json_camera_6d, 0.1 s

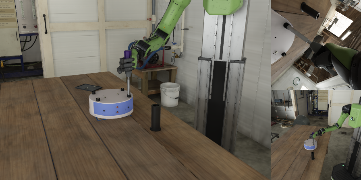R -92 -100 1178, -90 26 -36, 44 43 -79, 0, tips 35 66 101, 20 39 67, 6 38 67, -9 33 63. Base. Camera 508, -1 -95 -31
{"arm": {"position": [-0.092, -0.100, 1.178], "rotation": [0.046, 0.866, 0.498, 0.440, 0.430, -0.788], "gripper": 0.000, "thumb": [0.035, 0.066, 0.101], "index": [0.020, 0.039, 0.067], "middle": [0.006, 0.038, 0.067], "ring": [-0.009, 0.033, 0.063]}, "base": [0.000, 0.000, 0.000]}

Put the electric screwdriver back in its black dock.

{"arm": {"position": [-0.090, -0.109, 1.177], "rotation": [0.045, 0.866, 0.499, 0.448, 0.429, -0.785], "gripper": 0.000, "thumb": [0.034, 0.068, 0.100], "index": [0.020, 0.045, 0.056], "middle": [0.005, 0.046, 0.055], "ring": [-0.010, 0.043, 0.050]}, "base": [0.000, 0.000, 0.000]}
